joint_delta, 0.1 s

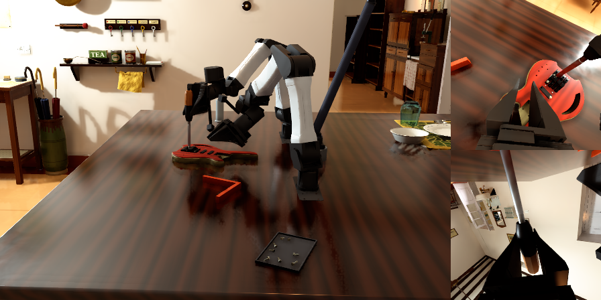R joints 28 11 125 -40 57 -3, 455 13 926, 48 87 -8, -88 48 -1, 29. L joints 60 14 118 36 140 -106, 369 77 857, 73 27 -62, 34 -94 -1, 24. Camera 263 1599 1262, 4 -96 -28, -100 -4 1

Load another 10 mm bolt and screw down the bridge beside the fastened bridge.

R499502500499500503490
